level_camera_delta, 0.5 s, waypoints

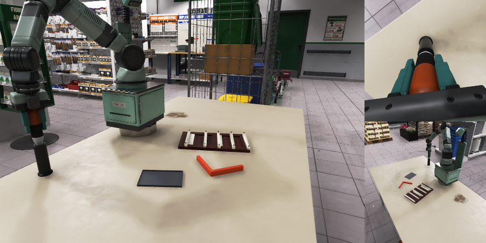R -493 276 753, -3 100 4, 70 0 71, 36. Camera 450, 0 32 95, 100 0 0

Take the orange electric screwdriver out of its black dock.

R506385501500500500465
